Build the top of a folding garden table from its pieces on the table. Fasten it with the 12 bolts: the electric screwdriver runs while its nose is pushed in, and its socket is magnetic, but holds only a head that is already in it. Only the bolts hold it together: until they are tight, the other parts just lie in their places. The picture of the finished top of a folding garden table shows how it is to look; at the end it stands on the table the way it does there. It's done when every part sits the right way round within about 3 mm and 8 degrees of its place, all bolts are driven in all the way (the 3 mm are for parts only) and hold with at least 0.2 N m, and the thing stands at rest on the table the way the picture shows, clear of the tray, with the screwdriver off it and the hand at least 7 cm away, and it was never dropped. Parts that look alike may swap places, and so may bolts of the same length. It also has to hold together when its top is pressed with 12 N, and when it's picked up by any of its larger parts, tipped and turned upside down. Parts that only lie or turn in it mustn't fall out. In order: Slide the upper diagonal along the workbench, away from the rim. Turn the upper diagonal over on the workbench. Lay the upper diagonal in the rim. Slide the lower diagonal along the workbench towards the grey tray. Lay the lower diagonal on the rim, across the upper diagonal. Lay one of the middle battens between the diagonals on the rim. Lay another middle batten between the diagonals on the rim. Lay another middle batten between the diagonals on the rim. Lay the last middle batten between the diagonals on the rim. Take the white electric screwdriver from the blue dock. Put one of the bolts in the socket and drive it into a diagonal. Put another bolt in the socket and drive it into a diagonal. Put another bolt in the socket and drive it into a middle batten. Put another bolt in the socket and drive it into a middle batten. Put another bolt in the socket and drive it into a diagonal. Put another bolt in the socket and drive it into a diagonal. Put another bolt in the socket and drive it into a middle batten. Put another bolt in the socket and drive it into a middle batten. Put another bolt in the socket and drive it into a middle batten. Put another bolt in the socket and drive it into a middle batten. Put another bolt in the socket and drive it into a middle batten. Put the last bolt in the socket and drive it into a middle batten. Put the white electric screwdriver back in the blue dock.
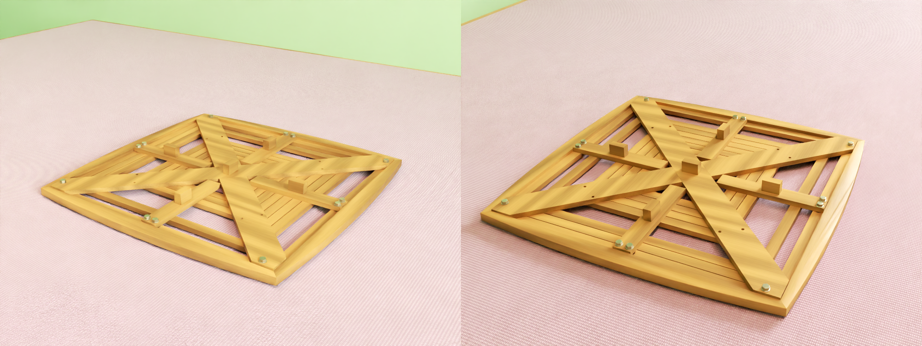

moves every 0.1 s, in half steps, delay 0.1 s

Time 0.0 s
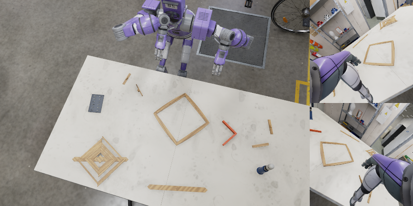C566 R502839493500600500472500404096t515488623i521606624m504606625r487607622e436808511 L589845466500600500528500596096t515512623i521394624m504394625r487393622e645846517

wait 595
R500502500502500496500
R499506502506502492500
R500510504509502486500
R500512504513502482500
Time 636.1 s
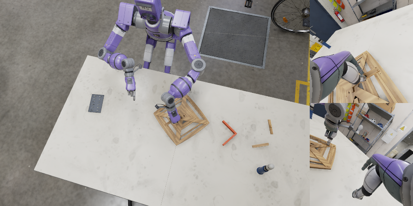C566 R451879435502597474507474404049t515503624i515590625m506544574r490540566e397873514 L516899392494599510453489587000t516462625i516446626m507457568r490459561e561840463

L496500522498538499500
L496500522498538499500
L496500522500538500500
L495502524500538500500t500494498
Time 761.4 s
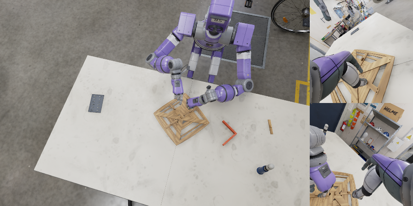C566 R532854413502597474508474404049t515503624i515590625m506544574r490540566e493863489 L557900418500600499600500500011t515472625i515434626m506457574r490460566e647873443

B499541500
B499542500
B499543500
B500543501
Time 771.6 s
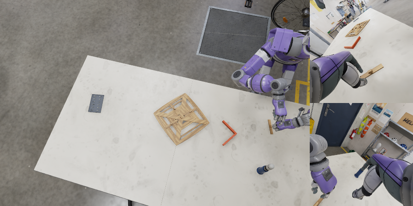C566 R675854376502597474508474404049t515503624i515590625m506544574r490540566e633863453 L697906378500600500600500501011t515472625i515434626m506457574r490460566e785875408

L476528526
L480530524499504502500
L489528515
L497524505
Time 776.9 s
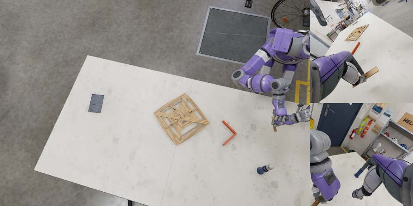C566 R675854376502597474508474404049t515503624i515590625m506544574r490540566e633863453 L692899383499600500600501498000t515464625i516444626m506456572r490460564e782873407

Lt500495499m500500499r500500499
Lm500500498
Lr500499498
Li500505499
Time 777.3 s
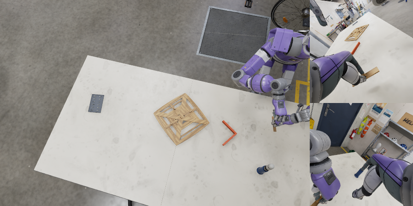C566 R675854376502597474508474404049t515503624i515590625m506544574r490540566e633863453 L692899383499600500600501498000t515464625i516444626m506456570r490459563e782873407

Li500504499m500500499
Lt500497499
Li500503499
Lt500498499m500500501r500501501
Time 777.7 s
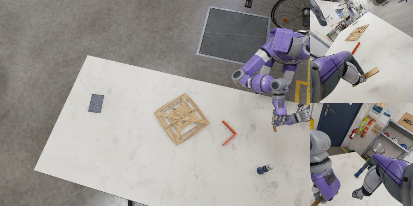C566 R675854376502597474508474404049t515503624i515590625m506544574r490540566e633863453 L692899383499600500600501498000t515464625i516444626m506456570r490459562e782873407

Li500502499m500500502
hold
Lr500500501
Lt501496499i501504499
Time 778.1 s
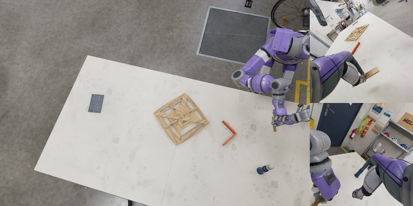C566 R675854376502597474508474404049t515503624i515590625m506544574r490540566e633863453 L692899383499600500600501498000t515464624i516444626m506456571r490460563e782873407

R500496500 L499500493500496500500t501495499m500500499r500500499
R500490500 L501500480500488500500
R500482500 L500500462499480502500m500500498
R500474500 L500500445498472504500i500505498
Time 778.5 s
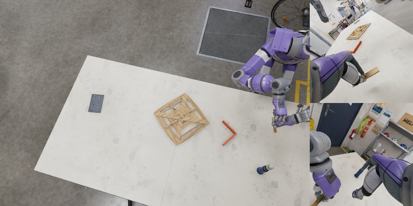C566 R675852376502597474508474404049t515503624i515590625m506544574r490540566e633862452 L692899380499600500600501506000t515463624i516444626m506456570r490460562e781873406

R502470501 L498502435496466503500t500496499r500499499
R502470501 L499500433496462503500t500497499i500504499
R500472500 L501500434496464503500t500496499
R501476498 L501500434496464503500
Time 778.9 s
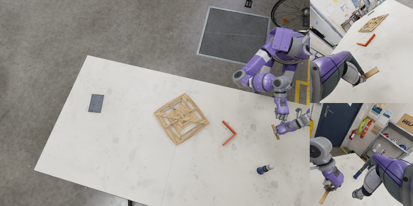C566 R675847376502597474508474404049t515503624i515590625m506544574r490540566e634859450 L692899368497600498596503528000t515464624i516444626m506456569r490459562e780872406

R501482498 L501502434496464503500
L500502436495464502500t501497499
L500504440496466500500i501503499m500500501r500501501
L500504453497472501500t501498499
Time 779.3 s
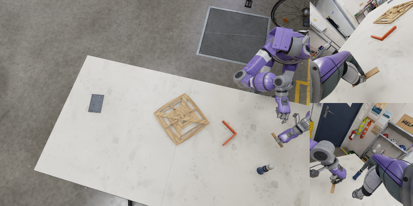C566 R675844376502597474508474404049t515503624i515590625m506544574r490540566e634857448 L692900354497600495586505551000t515464624i516444626m506456569r490459561e777871405

L498502466497482501500i500502499m500500502r500501502
L501500485497492501500t500496499i500504499r500500501
hold
Lm500500499r500499499
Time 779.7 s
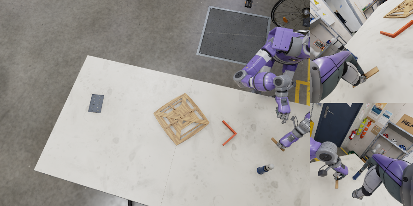C566 R675844376502597474508474404049t515503624i515590625m506544574r490540566e634857448 L692900348497600494579506561000t515464624i516444626m506456571r490460563e774870405

Li501505498
Li501504498
Lt500497499i500503499
Lt500496499i500504499 B500499500
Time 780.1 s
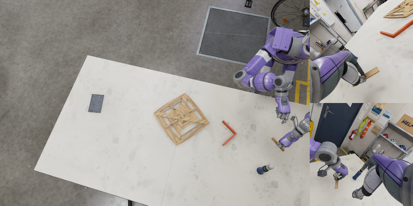C566 R675844376502597474508474404049t515503624i515590625m506544574r490540566e634857448 L692900348497600494579507560000t515464624i516445625m506456570r490459562e774870405

Lm500500499 B500497500
Lt501496499 B500495500
Lr500500499 B500492500
B501490500
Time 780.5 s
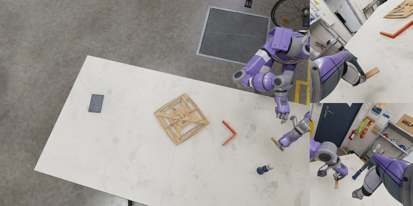C566 R674844377502597474508474404049t515503624i515590625m506544574r490540566e633857448 L690900349497600494579507560000t515464624i516445626m506456570r490459562e773870405

B501487500
B501485500
B501483500
B501481500
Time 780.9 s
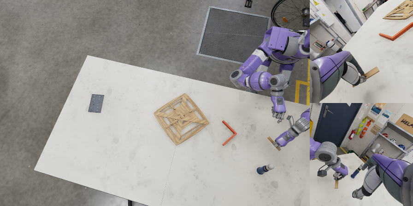C566 R667844378502597474508474404049t515503624i515590625m506544574r490540566e626857449 L684900350497600494579507560000t515464624i516445626m506456569r490459561e766870406

B501478501
B501476501
B501474500
B501473500
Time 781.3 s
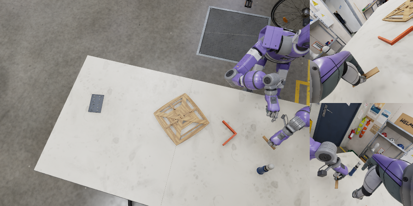C566 R658844380502597474508474404049t515503624i515590625m506544574r490540566e617857451 L675900352497600494579507560000t515464624i516445626m506456569r490459561e757870409

B501471500
B502469501
B502467500
B502466500
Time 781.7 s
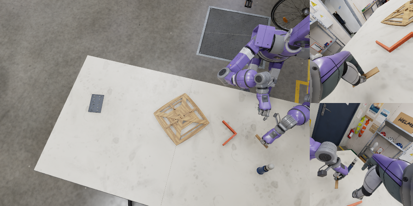C566 R648844382502597474508474404049t515503624i515590625m506544574r490540566e608857453 L664900354497600494579507561000t515464624i516445626m506456569r490459561e748870411

B502464500
B502463501
B502462501
B502461501
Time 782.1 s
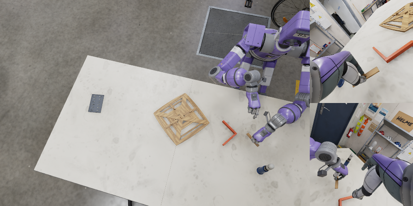C566 R631844386502597474508474404049t515503624i515590625m506544574r490540566e590857457 L648900357497600494579507561000t515464624i516445626m506456569r490459561e730870415

B502460500
B502459500
B502458500
B502458501
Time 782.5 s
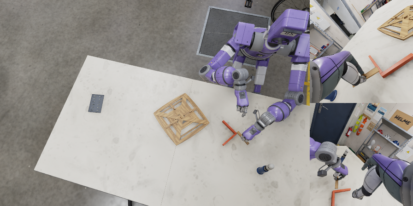C566 R614844389502597474508474404049t515503624i515590625m506544574r490540566e573857460 L631900361497600494579507561000t515464624i516445626m506456569r490459561e713870418

B502459501
B502458501
B502458500
B502458500
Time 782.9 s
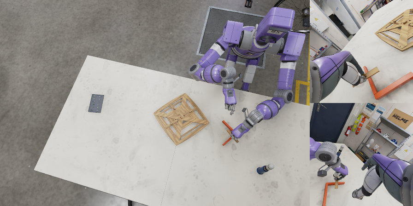C566 R598844393502597474509474404049t515503624i515590625m506544574r490540566e556857464 L614900365497600494579507561000t515464624i516445626m506456569r490459561e696870422

R500500500 B502458500
Lt500496499 B502458501
B502459501
B502459501
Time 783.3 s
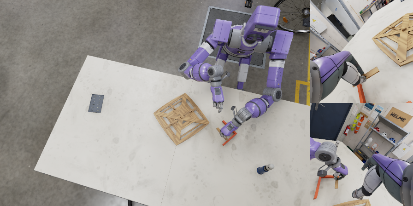C566 R583844396502597474509474404049t515503624i515590625m506544574r490540566e544857466 L600900368497600494579507561000t515464624i516445626m506456569r490459561e684870425

B502460500
B502461500
B502462500
B501463501
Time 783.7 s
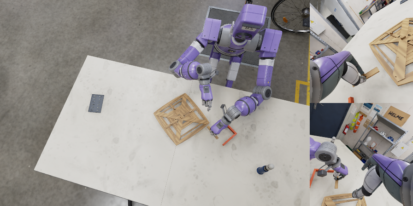C566 R565844399502597474509474404049t515503624i515590625m506544574r490540566e523857471 L582900371497600494579507561000t515464624i516445626m506456569r490459561e663870429

B501465500
L500500500 B502466500
B502468500
B502470501
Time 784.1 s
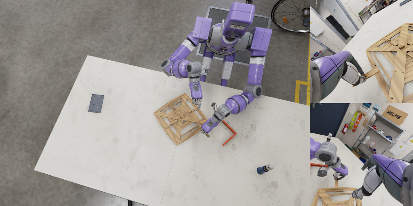C566 R553844402503597474509474404049t515503624i515590625m506544574r490540566e513857473 L569900374497600494579507561000t515464624i516445626m506456569r490459561e653870431

B501472501
B501474500
B501476500
B501477500
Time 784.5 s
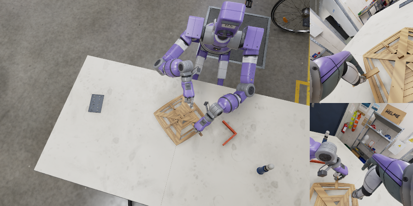C566 R540844405503597474509474404049t515503624i515590625m506544574r490540566e499857476 L557900377497600494579507561000t515464624i516445626m506456569r490459561e639870434

B501479500
B501481500
B501484501
B501486501
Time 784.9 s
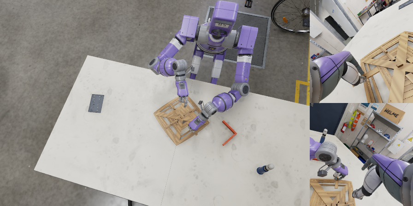C566 R533844406503597474509474404049t515503624i515590625m506544574r490540566e492857477 L550900378497600494579507561000t515464624i516445626m506456569r490459561e632870435

Lt501496499 B501489500
B500491500
B500493500
B500495500
